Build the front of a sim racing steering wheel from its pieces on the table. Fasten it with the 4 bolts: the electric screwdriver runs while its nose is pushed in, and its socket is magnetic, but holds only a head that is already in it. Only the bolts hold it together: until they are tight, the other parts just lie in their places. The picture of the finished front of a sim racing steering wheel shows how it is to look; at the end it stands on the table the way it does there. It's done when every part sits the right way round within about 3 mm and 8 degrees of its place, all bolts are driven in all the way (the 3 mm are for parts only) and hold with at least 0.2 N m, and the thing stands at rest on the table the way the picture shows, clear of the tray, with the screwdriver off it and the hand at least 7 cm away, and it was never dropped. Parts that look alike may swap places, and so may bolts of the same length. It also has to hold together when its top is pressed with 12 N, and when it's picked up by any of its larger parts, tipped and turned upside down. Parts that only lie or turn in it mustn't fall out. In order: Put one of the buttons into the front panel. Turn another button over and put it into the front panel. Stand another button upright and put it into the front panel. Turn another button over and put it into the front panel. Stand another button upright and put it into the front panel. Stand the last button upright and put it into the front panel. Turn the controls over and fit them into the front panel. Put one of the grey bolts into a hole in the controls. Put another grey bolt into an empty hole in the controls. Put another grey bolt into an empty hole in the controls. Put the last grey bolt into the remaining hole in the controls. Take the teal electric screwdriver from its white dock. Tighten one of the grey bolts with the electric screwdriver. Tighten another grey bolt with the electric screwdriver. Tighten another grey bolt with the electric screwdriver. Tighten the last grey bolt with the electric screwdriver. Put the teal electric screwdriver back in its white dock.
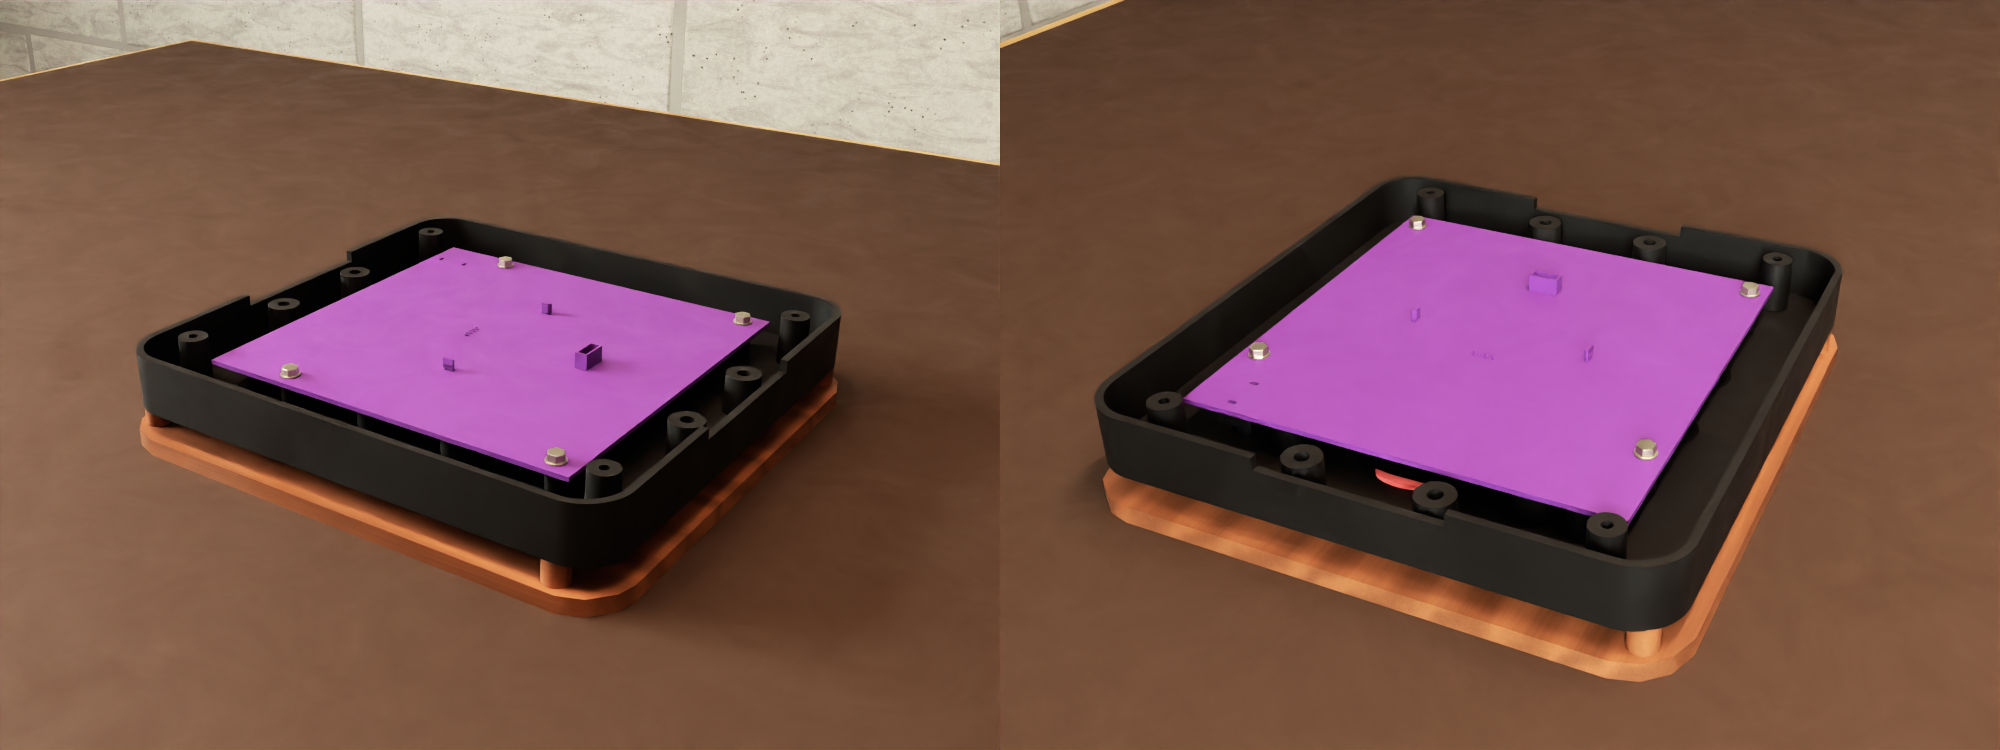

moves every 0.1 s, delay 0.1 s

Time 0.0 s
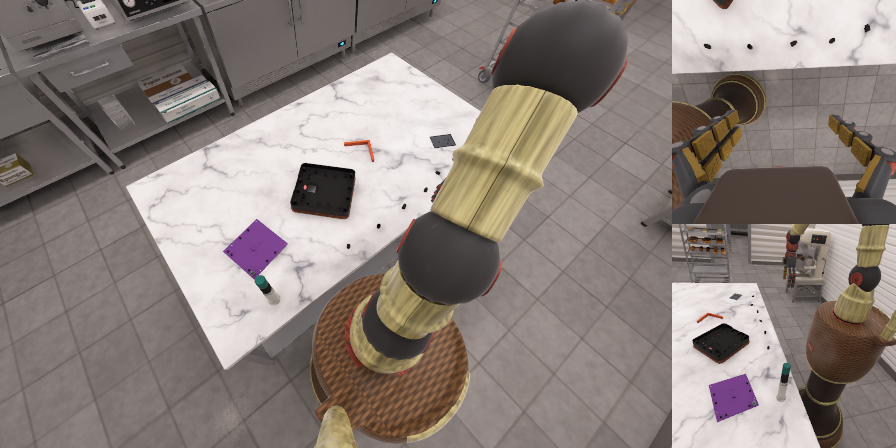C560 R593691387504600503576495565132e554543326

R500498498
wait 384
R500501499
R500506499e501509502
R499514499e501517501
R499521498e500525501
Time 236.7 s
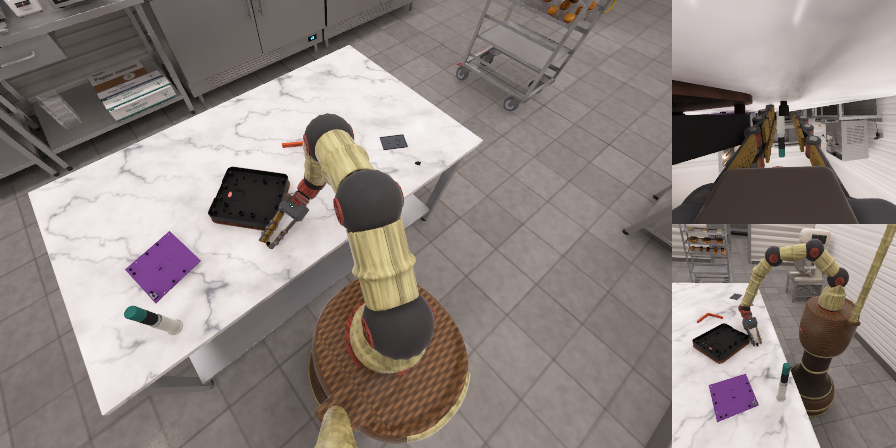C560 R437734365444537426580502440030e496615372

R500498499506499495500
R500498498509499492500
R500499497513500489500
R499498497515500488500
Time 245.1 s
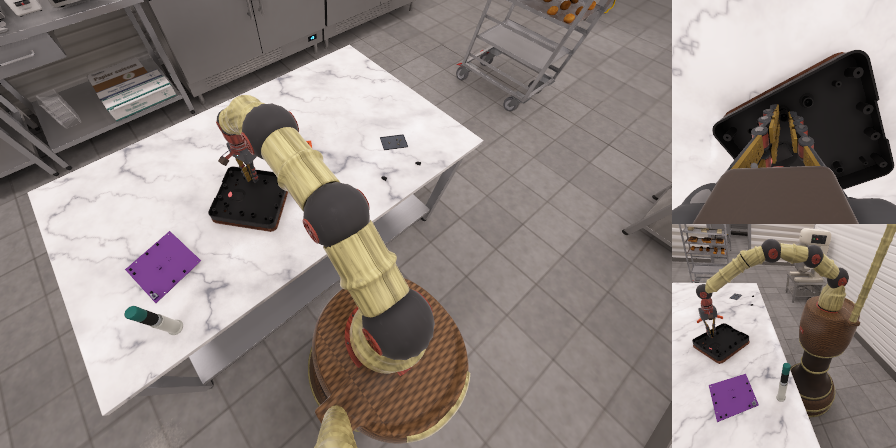C560 R415731434504600497584495446015e468602363

R501499501
hold
R500500500
R499499499
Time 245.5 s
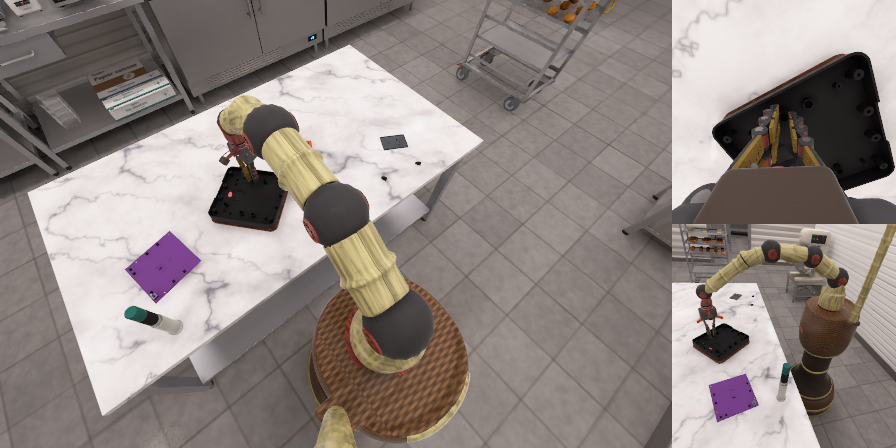C560 R415731434504600497584495446015e468602363

R500500498
hold
R502499498
hold
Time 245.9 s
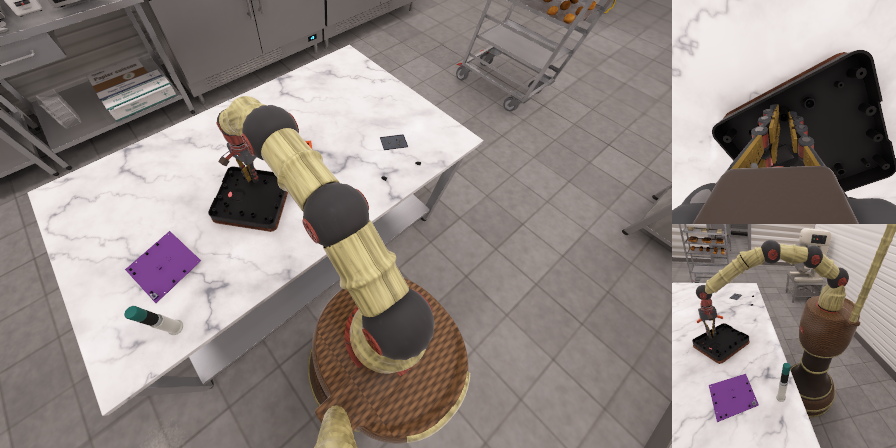C560 R415732434504600497584495446015e468603363

R503499499
R502500499
hold
R502500499
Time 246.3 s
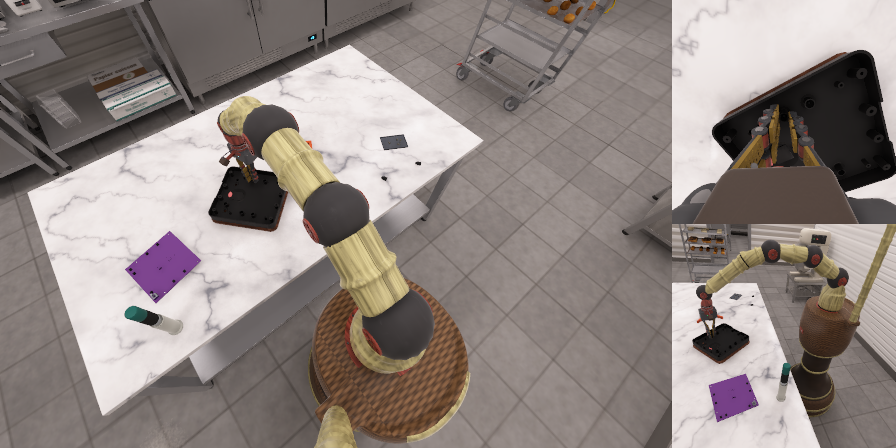C560 R415732434503600497584496446015e468602363

hold
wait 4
R501499499
R501500499
hold
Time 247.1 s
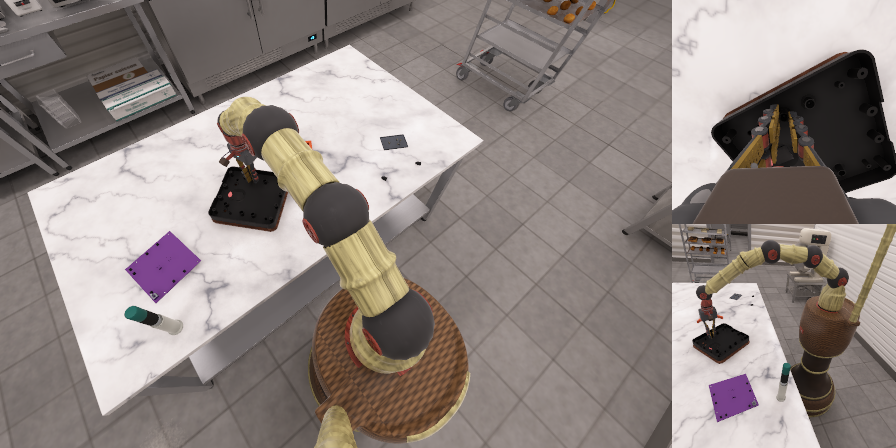C560 R415732434504600497584495446015e468603363

hold
R501499499
hold
R501500499
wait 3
R501500499
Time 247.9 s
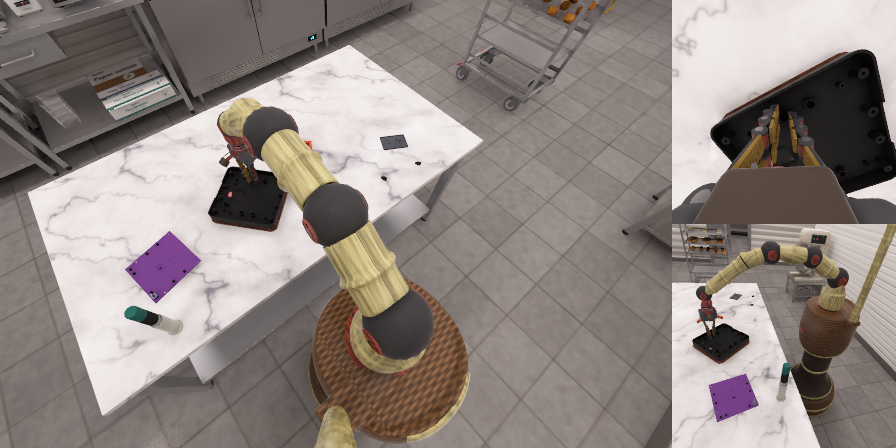C560 R415733434504600497584495446015e467604363

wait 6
R501500499500500500514
R501500499500500500507
hold
hold
hold
hold
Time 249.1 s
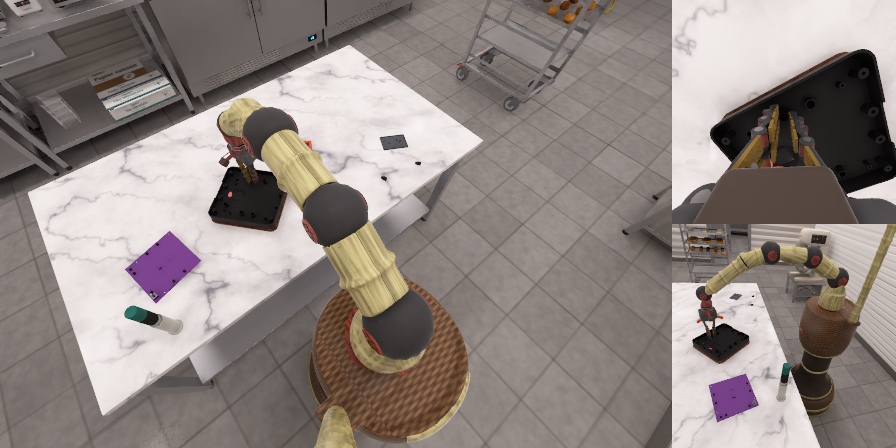C560 R414733434504600497584495446019e467604364

hold
hold
hold
hold
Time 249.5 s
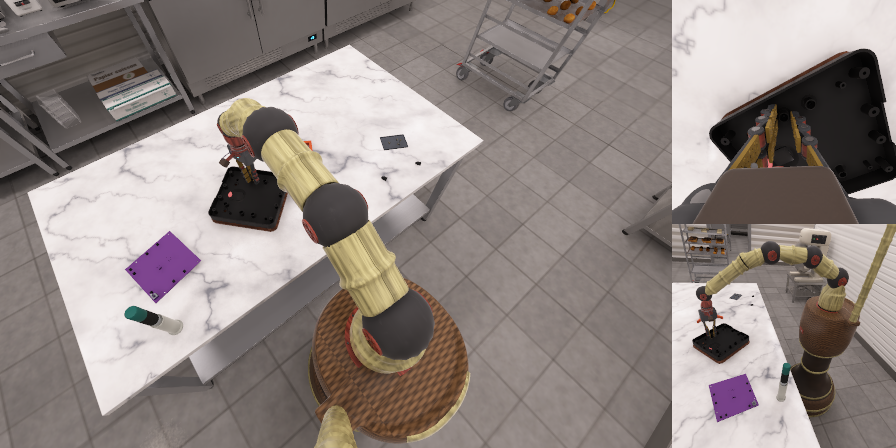C560 R415733434504600497584495446022e467604363

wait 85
R501497499500500500508
R501495499
R501491499
R503486499500499500500
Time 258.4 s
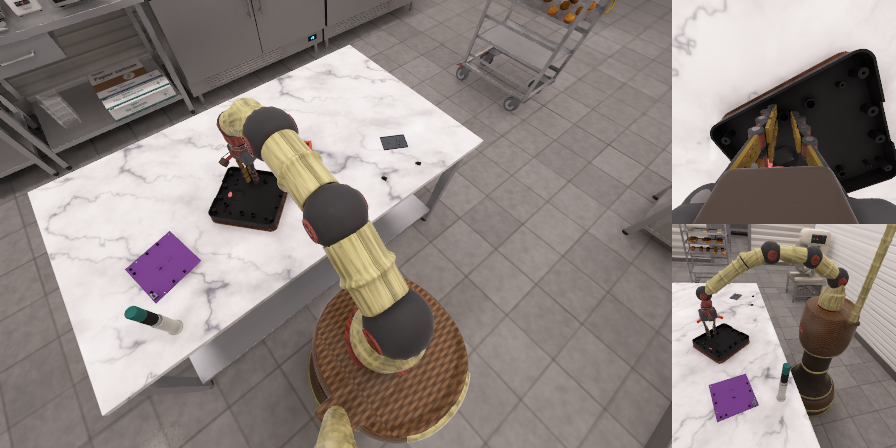C560 R415733434504600497584495446022e468604363

R507481501500498501500
R515477503500495501500
R526477504500491501500
R538477506501486501500
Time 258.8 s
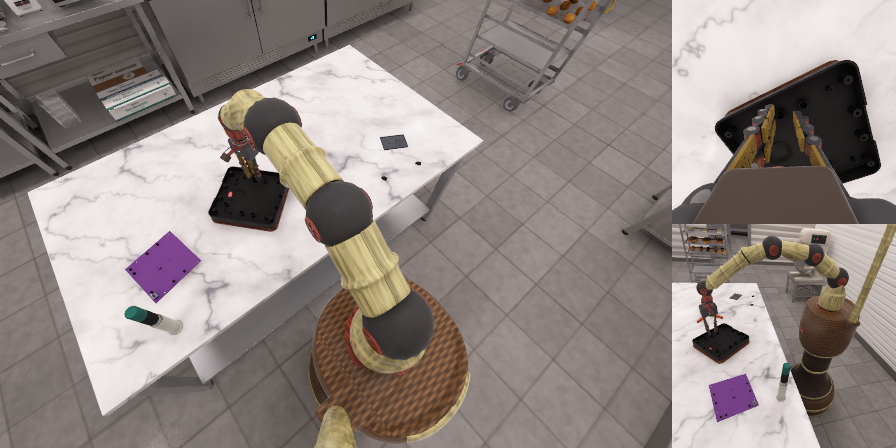C560 R419726435503600497586496450030e470598363

R549479507501484501500
R555482506500482501500
R555485507500482501500
R555488508500482501500
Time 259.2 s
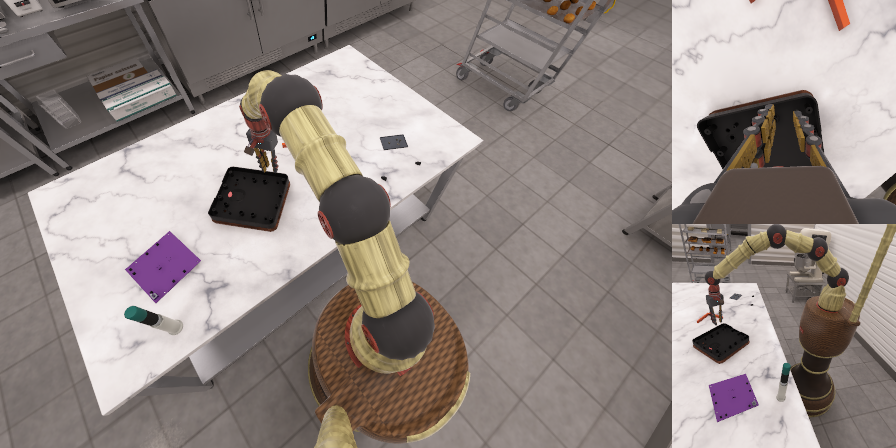C560 R435719437502600499595498468030e480586363

R555489510501482501500
R556491509500482501500
R556493509501482501500
R558493510501482501500
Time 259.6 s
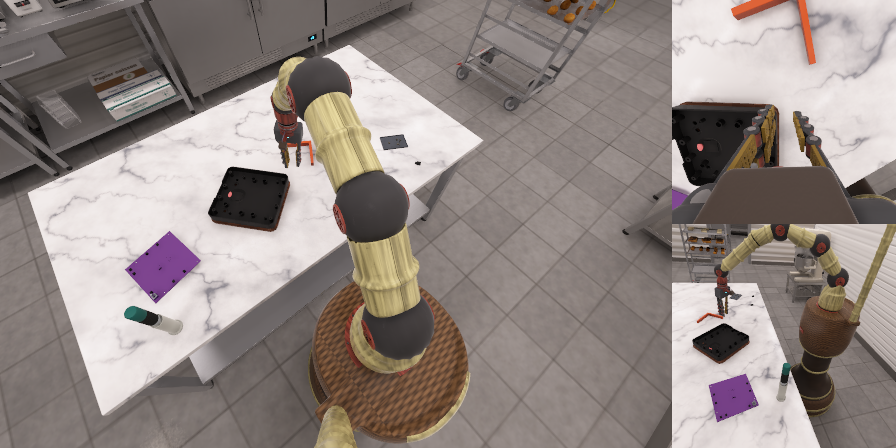C560 R457715441500600500600500493030e493580364

R559494510501481501500
R557495510501481501500
R555497508501482501500
R555497506502482500500
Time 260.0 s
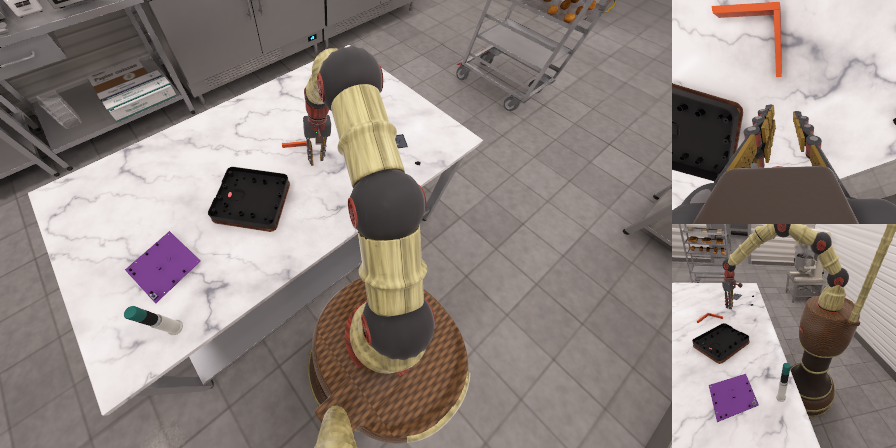C560 R480714445497600501598503519030e506577366

R557496506502482500500
R557497506502482501500
R557499507502482501500
R557500507502482501500
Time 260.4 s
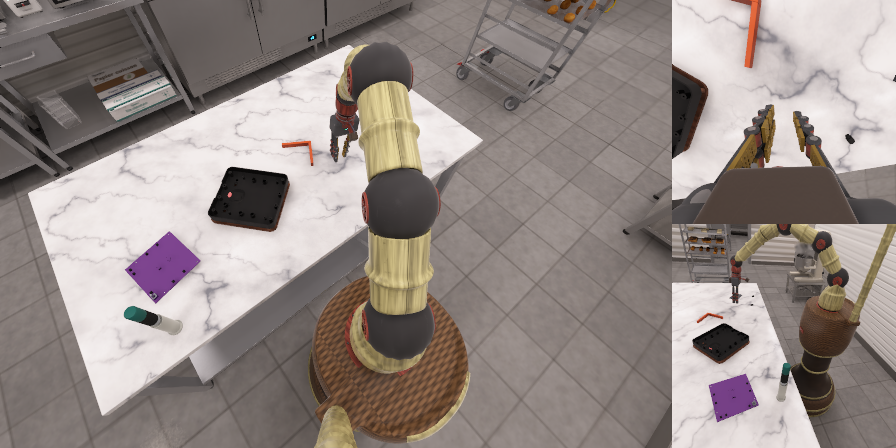C560 R506713449494600503589504546030e518576367

R556499509503482501500
R554499509503482501500
R553500509503482500500
R555501508502482500500
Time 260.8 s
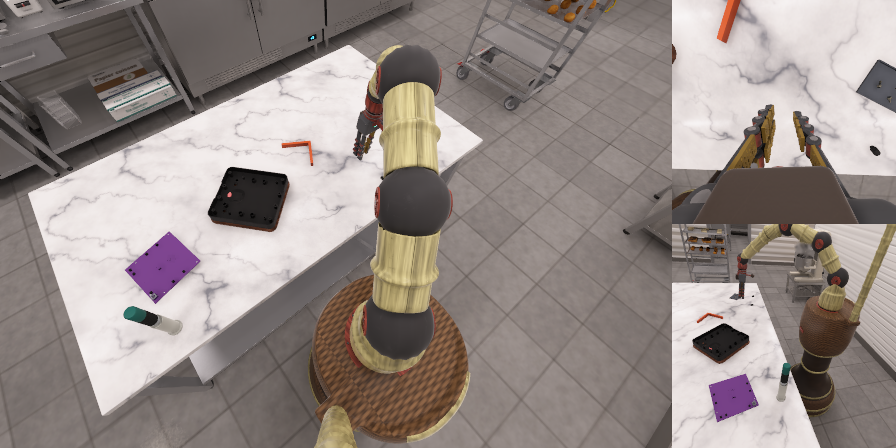C560 R528714453491600504574504567030e530578369

R556501507503482500500
R556503506503482501500
R555505504503482501500
R555507504503482501500
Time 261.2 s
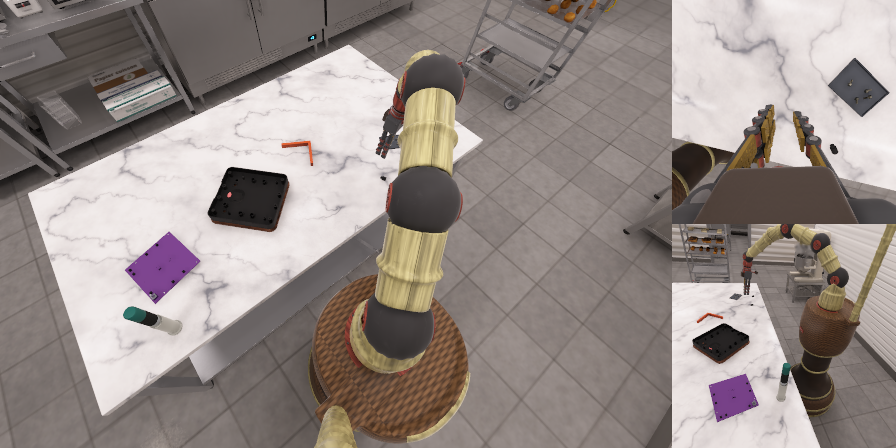C560 R551716457489599505555502583030e542583371

R556509505503482501500
R556511506504482500500
R555513506504482500500
R551514506504482500500
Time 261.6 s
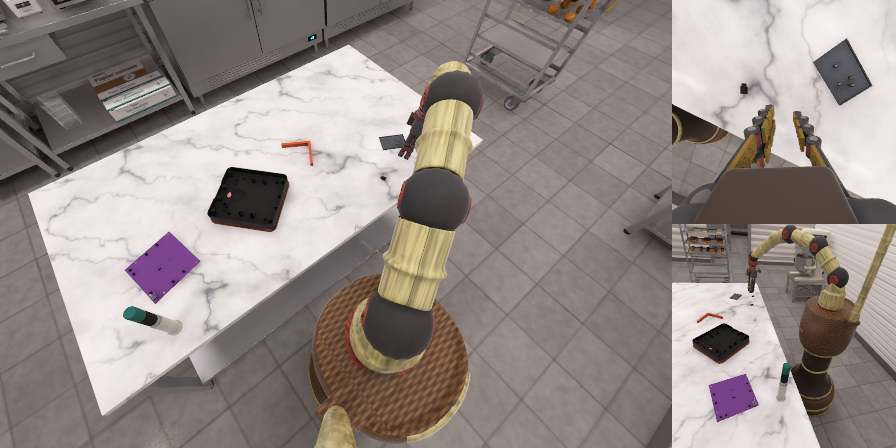C560 R571720459486599506535500594030e555592373

R546516505503484501500
R535519505503488500500
R524518504502492500500
R511512502
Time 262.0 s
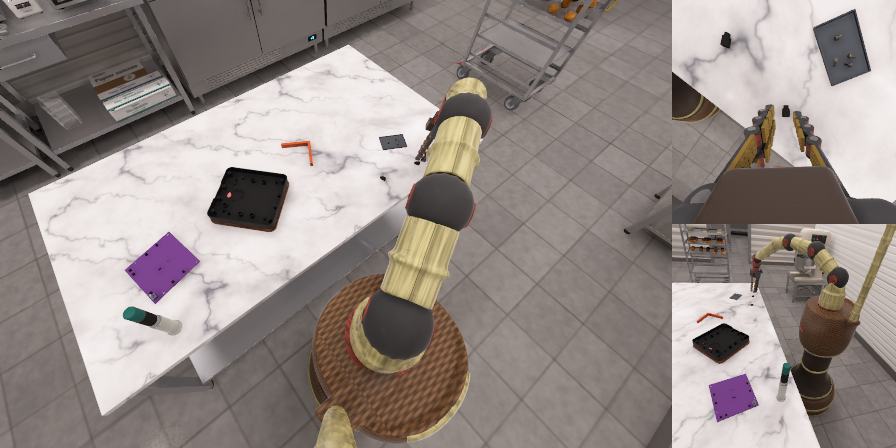C560 R590728462483598506512496599030e565605375

R505506499501498499500
hold
hold
hold
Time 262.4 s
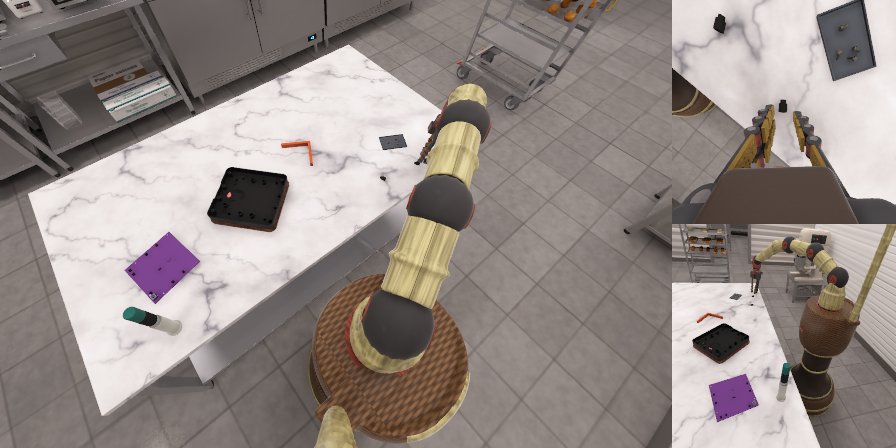C560 R592731463483598506509495599030e567610376

R499499499
hold
hold
hold
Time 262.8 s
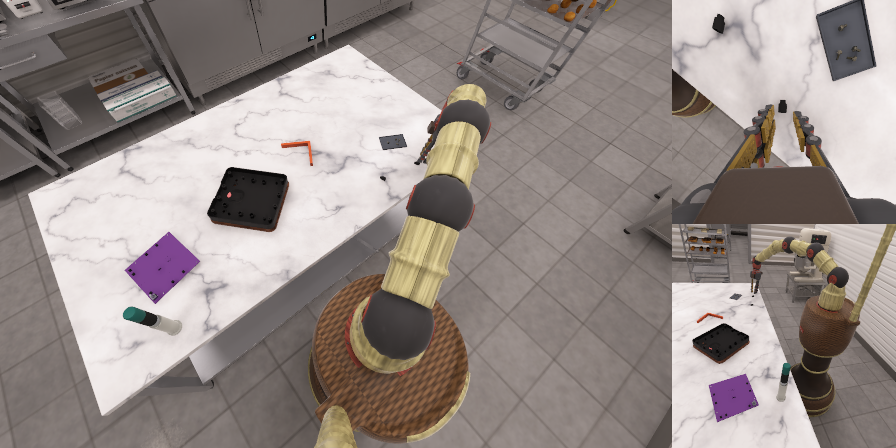C560 R592731463484598506510495599030e567610376

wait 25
R500498498500501500500
R500500499500502500500
R499503499501504500500
R499506498501506500500
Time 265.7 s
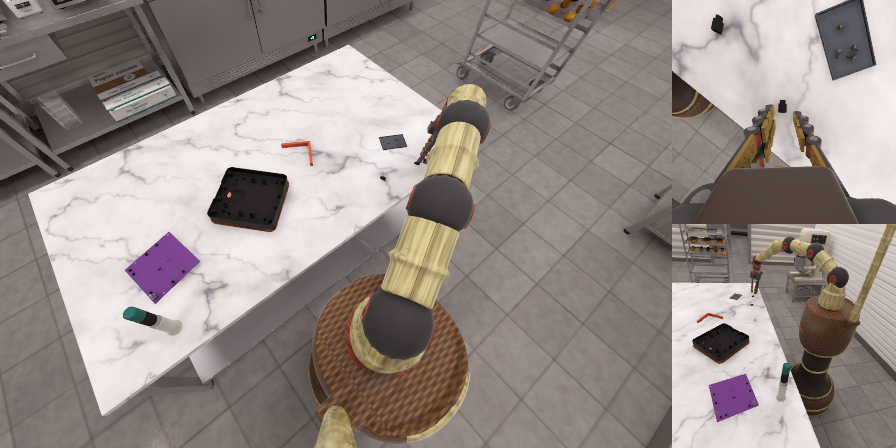C560 R592732463484598507511495599030e567610376

R499508497501507500500
R499510497500506500500
R499510497500505500500
R500509498500503500480
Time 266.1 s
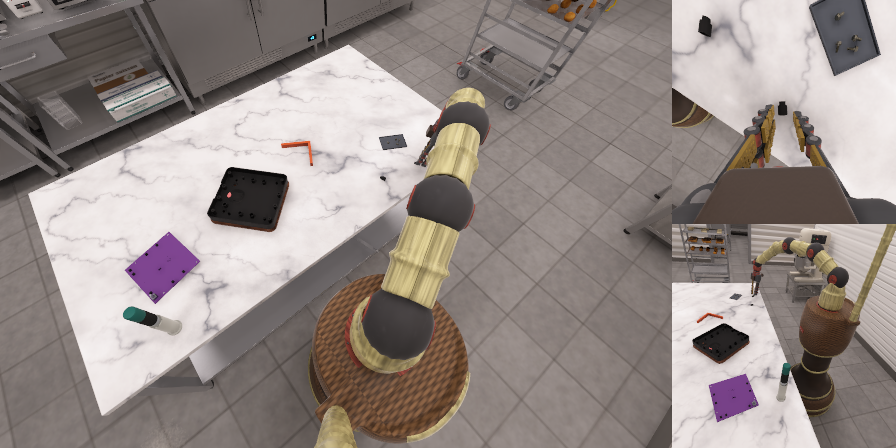C560 R592736463484598508520495598030e567611376

R501506498
R500504499
R500501499
hold
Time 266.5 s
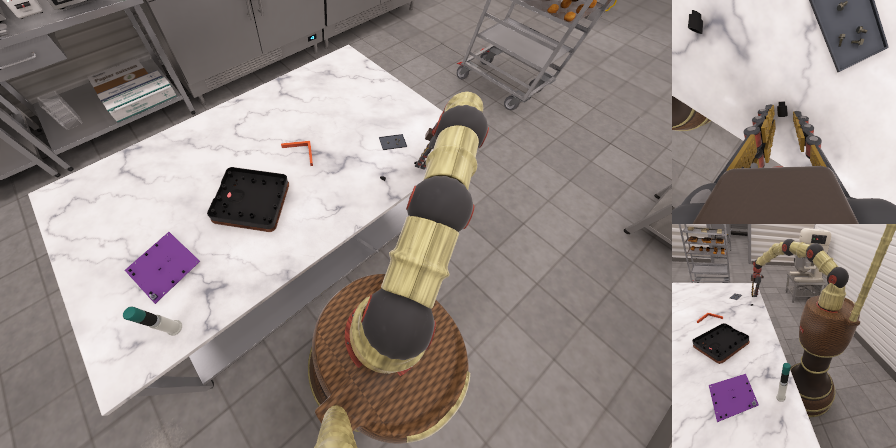C560 R592739463484598508522495597030e568614376

hold
hold
hold
hold
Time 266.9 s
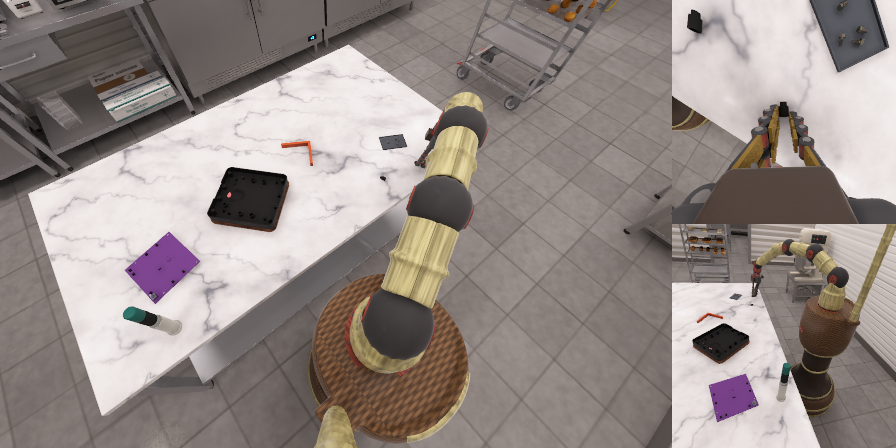C560 R592740463484598508522495597016e568614377

hold
R500498499501500500490
hold
hold
hold
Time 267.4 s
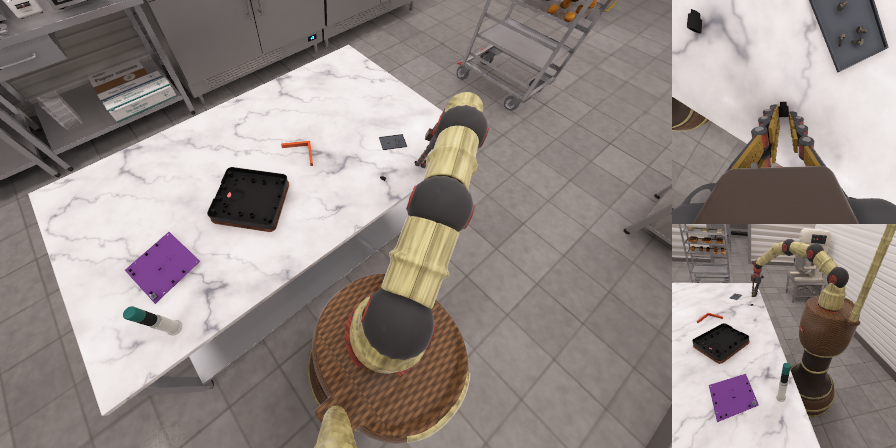C560 R592740463484598509522495597016e568614376

hold
hold
hold
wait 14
R499496498
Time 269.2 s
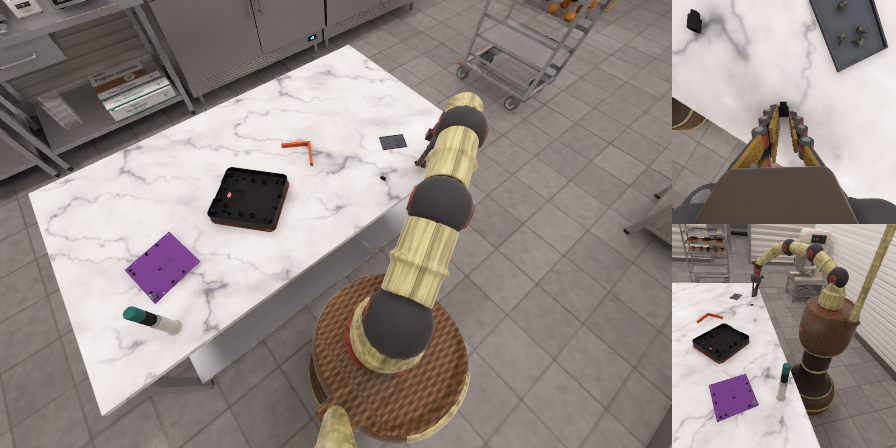C560 R592740463484598509522494597015e568614376

R497492498500500499500
R492485496499500496500
R486478493498500493500
R476475488497500488500
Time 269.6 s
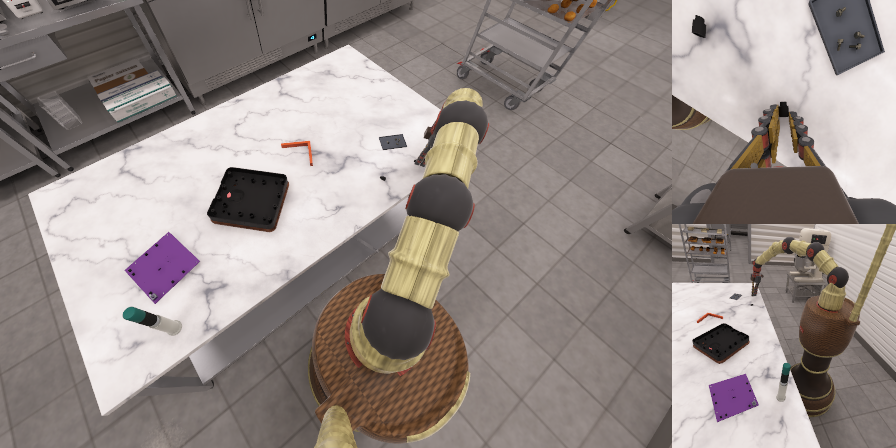C560 R591737462486599509522494597015e566611376

R466474485496500484500
R459477482495500481500
R456481480494500481500
R455486479494500481500
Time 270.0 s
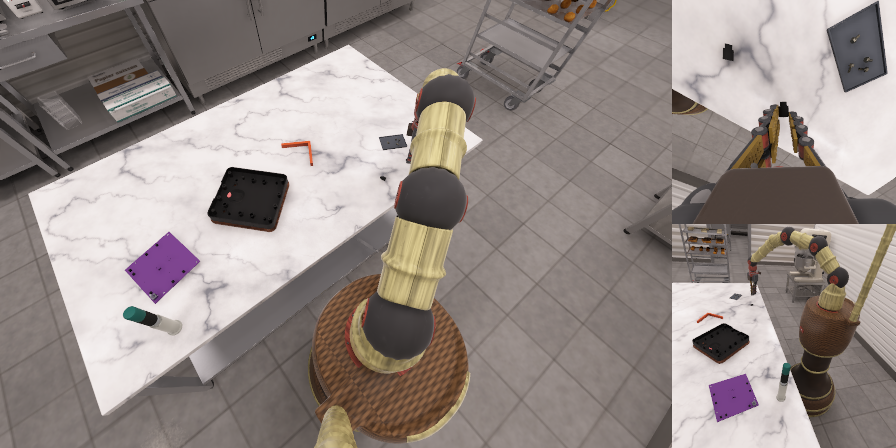C560 R578727456509599504521494598015e553595374

R454489479494500480500
R453491479494500480500
R452492478494500480500
R452493477495500480500
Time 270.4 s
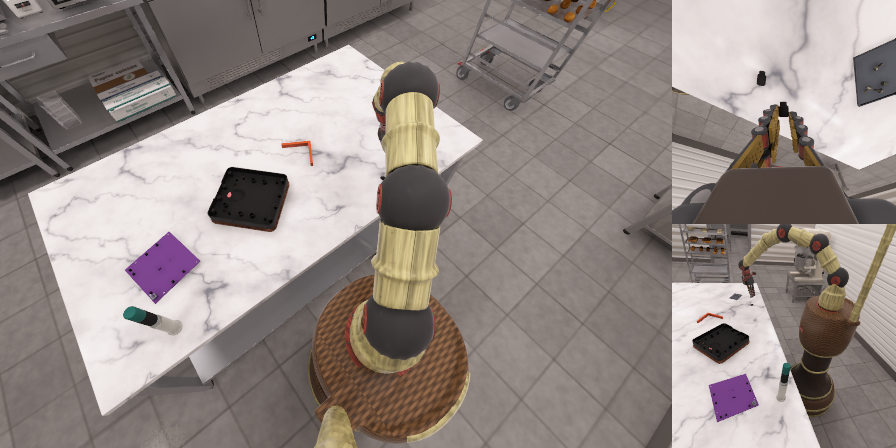C560 R560723448535594497519496598015e533588373

R453495475495500480500
R454496475495501480500
R455499477495501480500
R455502478495500480500
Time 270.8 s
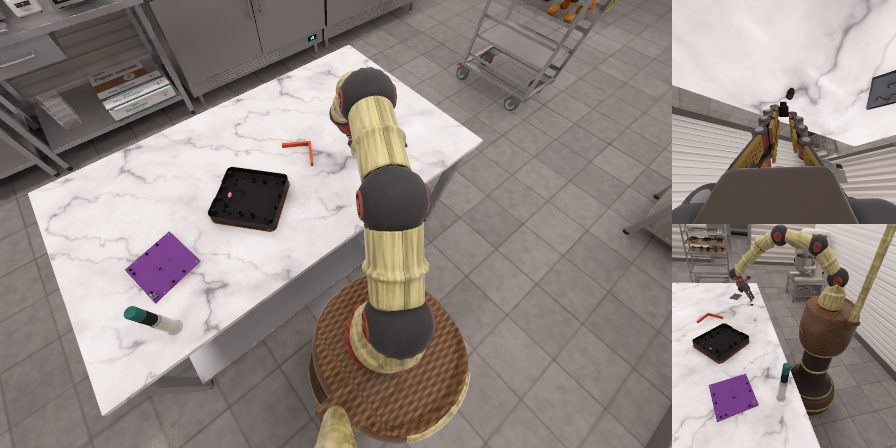C560 R542720439559580491518497598015e514590373

R454505478494500480500
R454507478495500480500
R454510479495501480500
R457514481495500481500
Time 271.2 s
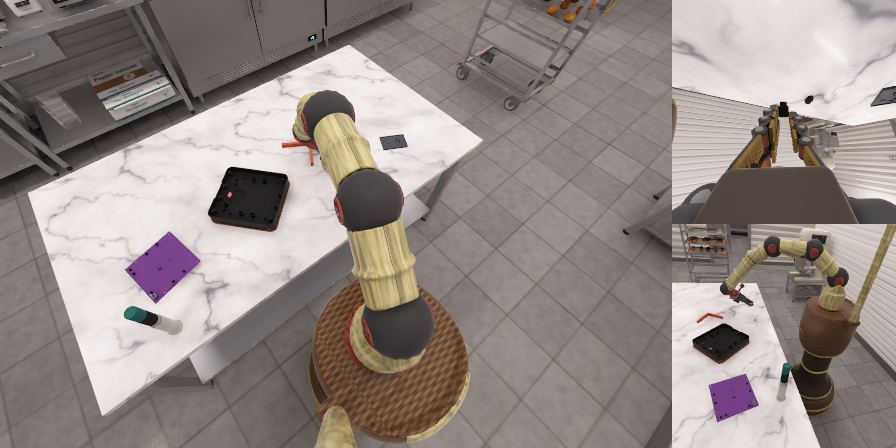C560 R524722431578561486518499598015e496603374

R460520482495500482500
R469522485496500485500
R480521489497501489500
R491515494499500493500
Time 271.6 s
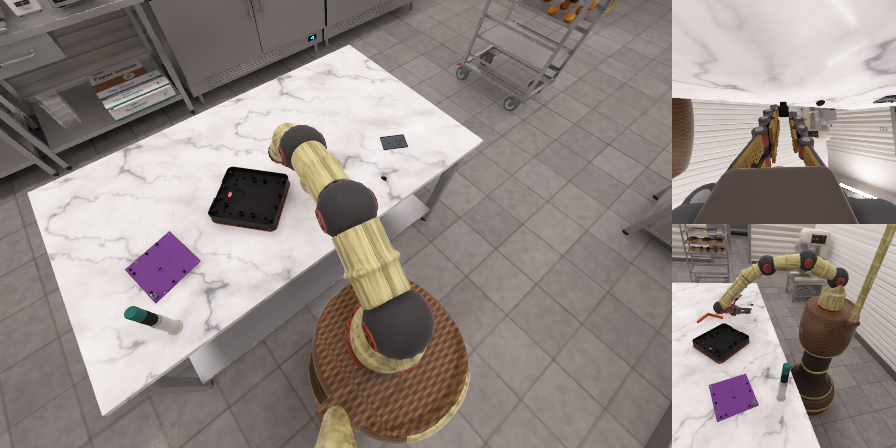C560 R510729425590540483518501598015e481625374

R498509497
hold
R501500498
hold
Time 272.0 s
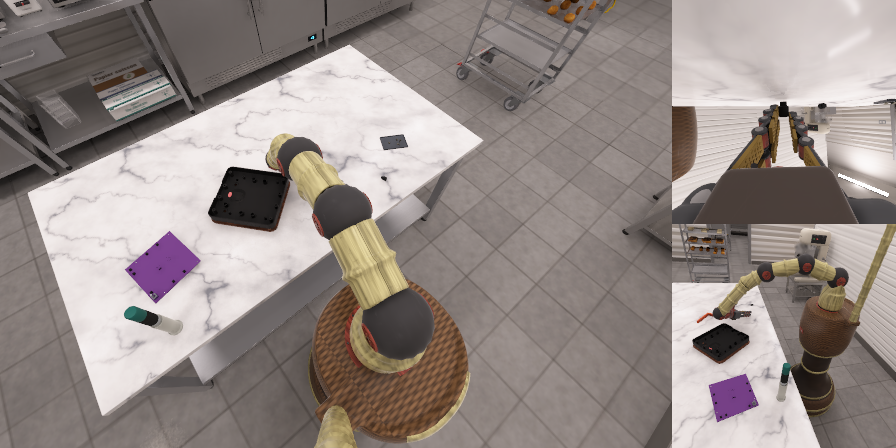C560 R508732424592536483518501598015e478633373

hold
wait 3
R500498498
R500499497
R500501498
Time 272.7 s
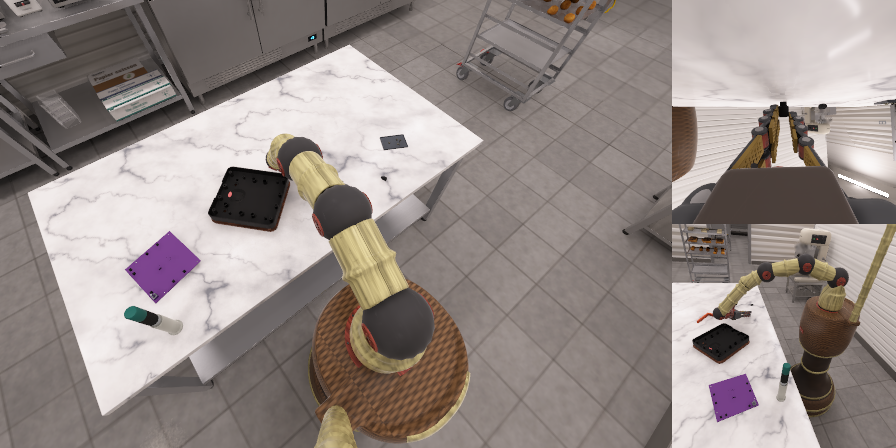C560 R508733424592536483518501598015e478633373

R501501498
R501501498
R501500498
R500501499
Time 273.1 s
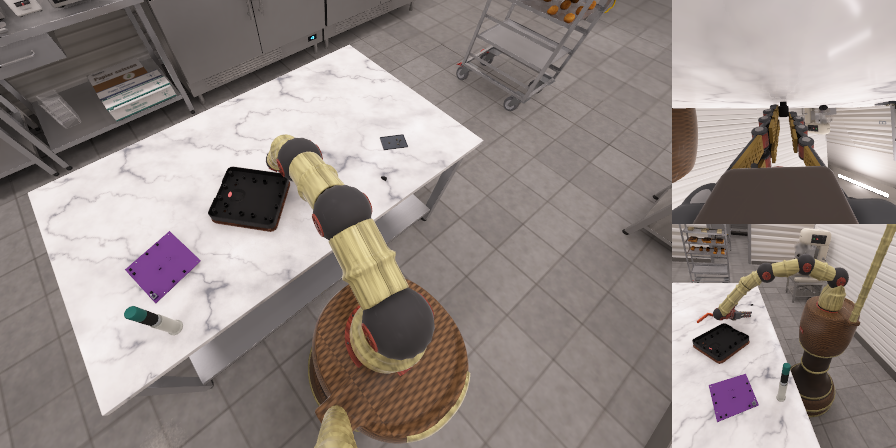C560 R509734424592536483518501598015e478634373

R500498499
hold
hold
hold
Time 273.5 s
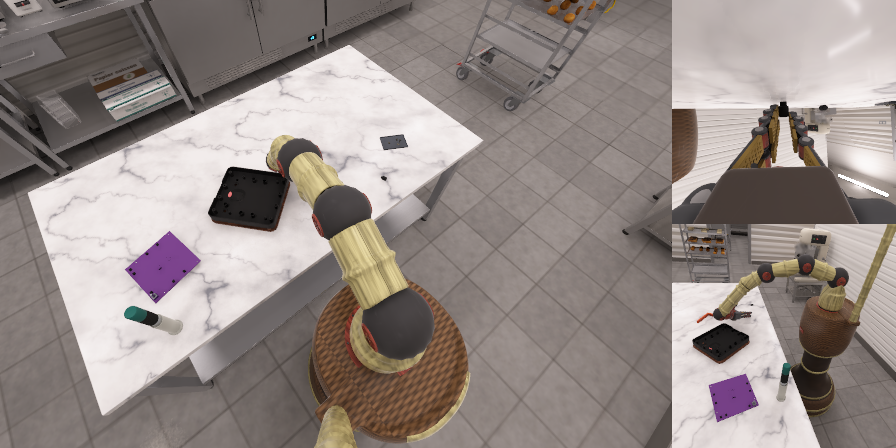C560 R508734424592536483518501598015e478634373

hold
hold
hold
R501498499500500500515
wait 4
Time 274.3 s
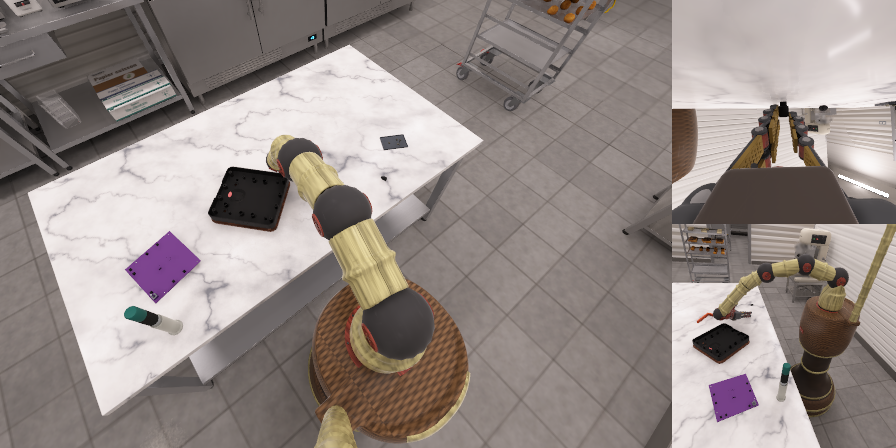C560 R509734424592536483518501598016e478634373

hold
hold
hold
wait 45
R500498499500500502500
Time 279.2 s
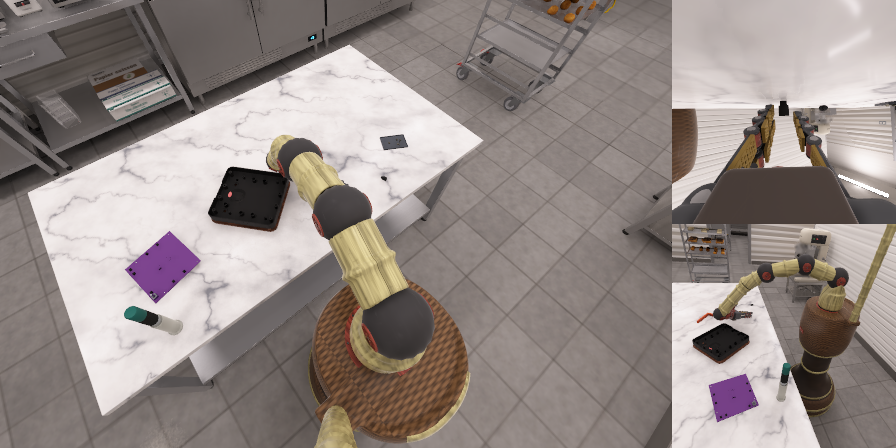C560 R509734424592536483518501598031e478634373

R500498499501500505500
R501498499502500509500
R502498498503500513500
R502497498504501517500
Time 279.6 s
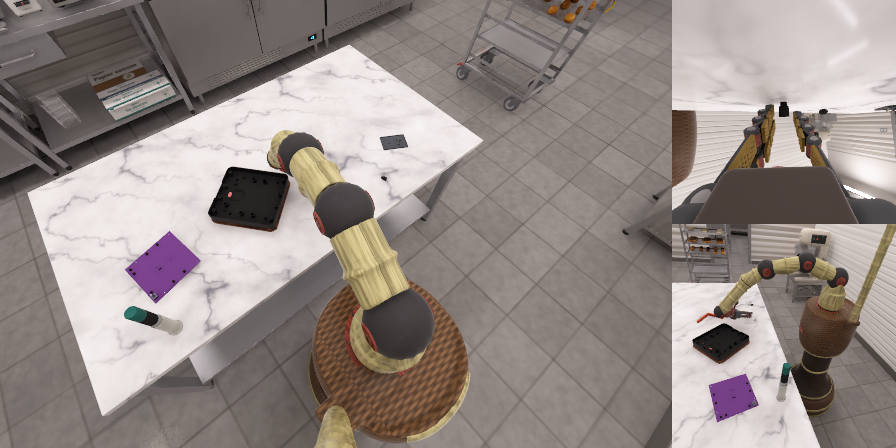C560 R509734424588544484518501598031e479630373

R502498498505501520500
R502498499505501521500
R502498499505500521500
R502498499505500520500
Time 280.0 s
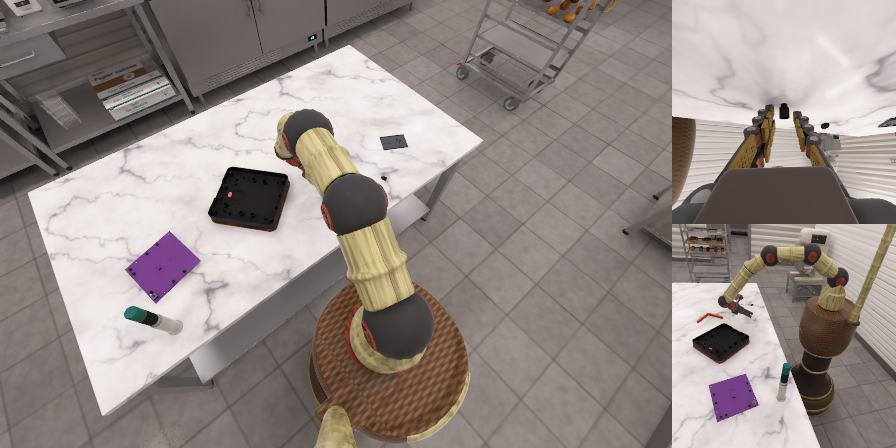C560 R509735424576564486518499598031e485612372

R501498499505500520500
R501498499504500520500
R501497499504500521500
R502497498505501521500
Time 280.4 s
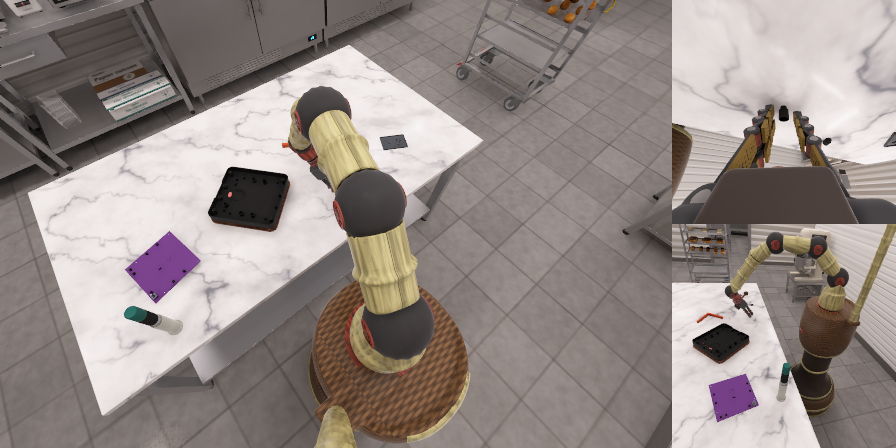C560 R510736424553585492518498598031e493597369

R502496499505501521500
R501497498504500520500
R501497499504500520500
R501498498505500520500
